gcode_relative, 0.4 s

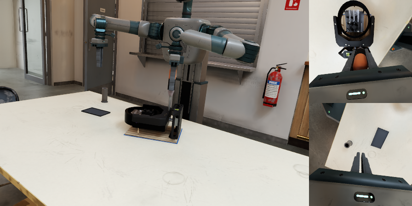R 522 -331 267, 0 0 -100, 94 34 0, 7. L 559 257 236, 1 -1 -100, -84 -54 0, 35. Base. Camera 1597 917 475, -78 -57 -26, -60 79 8

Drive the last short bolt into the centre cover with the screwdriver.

T1 G91 G1 X0.0 Y0.0 Z0.0 A0.0 B0.0 C0.0 S8.6
T2 G91 G1 X0.0 Y0.0 Z0.0 A0.0 B0.0 C0.0 S25.4
